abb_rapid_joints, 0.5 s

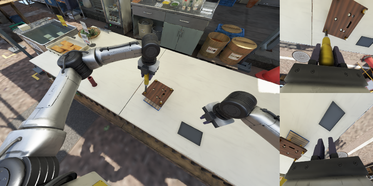R joints 86 43 -87 108 88 -91 110, 502 -184 229, 0 0 -100, -70 -71 0, 15. L joints 88 37 -77 95 88 -101 58, 555 180 300, 2 1 -100, 1 -100 -1, 34. Torso joints 317. Base. Head 30 58. Camera 220 35 692, 46 27 -85, 50 -87 0
T_ROB_R: MoveAbsJ [86.4,42.8,-87.5,107.8,87.5,-90.9,109.8], vmax, fine, tool0;
T_ROB_R: g_MoveTo 15.0;
T_ROB_L: MoveAbsJ [87.6,36.7,-77.3,95.5,87.9,-101.1,58.4], vmax, fine, tool0;
T_ROB_L: g_MoveTo 34.2;
Set_torso [317.2];
Set_base [0.0,0.0,0.0];
Set_head [30.1,58.0];

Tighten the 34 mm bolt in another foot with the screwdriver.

T_ROB_R: MoveAbsJ [86.4,42.9,-87.4,107.9,87.6,-91.0,109.8], vmax, fine, tool0;
T_ROB_L: MoveAbsJ [86.9,36.9,-77.6,95.8,87.2,-100.4,58.5], vmax, fine, tool0;
T_ROB_L: g_MoveTo 0.3;
